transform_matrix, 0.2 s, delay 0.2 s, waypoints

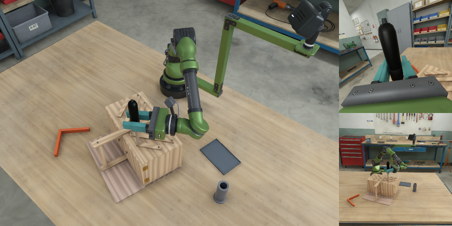R 466 169 1067, 51 -86 -1, -86 -51 0, 34. Camera 813 622 1745, -50 -41 -76, -63 77 0
matrix: 0.000 -0.860 0.511 0.466 -0.006 -0.511 -0.860 0.169 1.000 -0.003 -0.005 1.067; gripper: 0.034

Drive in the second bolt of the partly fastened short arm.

matrix: -0.002 -0.861 0.509 0.465 -0.005 -0.509 -0.861 0.168 1.000 -0.005 -0.003 1.064; gripper: 0.000
